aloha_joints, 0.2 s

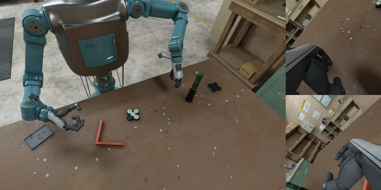R joints 13 28 2 106 96 -53 37, 504 -172 192, 0 100 0, 99 0 -17, 25, tips 17 19 107, 16 75 107, 6 44 74. L joints 10 79 -22 127 46 -53 41, 422 354 66, -6 2 -100, -99 14 6, 23, tips 17 -20 107, 17 -73 108, 7 -43 74. Torso joints 255. Base. Camera 893 -102 744, -54 28 -79, 43 90 3
[0.179, 1.387, -0.379, 2.208, 0.804, -0.928, 0.721, 0.24, 0.017, -0.020, 0.107, 0.017, -0.073, 0.108, 0.007, -0.043, 0.074, 0.234, 0.482, 0.037, 1.857, 1.670, -0.921, 0.649, 0.26, 0.017, 0.019, 0.107, 0.016, 0.075, 0.107, 0.006, 0.044, 0.074, 0.255, 0.000, 0.000, 0.000]

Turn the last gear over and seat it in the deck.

[0.054, 1.513, -0.318, 2.194, 0.757, -0.922, 1.084, 0.25, 0.017, -0.020, 0.107, 0.017, -0.074, 0.108, 0.007, -0.043, 0.074, 0.234, 0.481, 0.037, 1.857, 1.670, -0.921, 0.649, 0.26, 0.017, 0.020, 0.107, 0.016, 0.075, 0.107, 0.006, 0.043, 0.074, 0.255, 0.000, 0.000, 0.000]
